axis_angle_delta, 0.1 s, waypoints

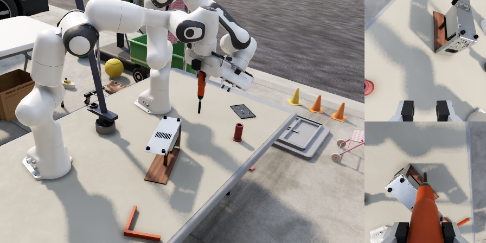R 475 131 410, 1 0 -100, 96 -26 1, 35. L 468 374 269, 2 -75 -66, -84 -37 40, 24. Camera 1164 -1007 1012, -48 70 -53, 80 59 6

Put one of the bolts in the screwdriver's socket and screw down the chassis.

right position: 0.0 0.0 0.2; rotation: 0.19 0.98 -0.04 0.5; gripper: 0.0
left position: 0.1 2.4 -1.2; rotation: 0.75 0.48 0.46 6.2
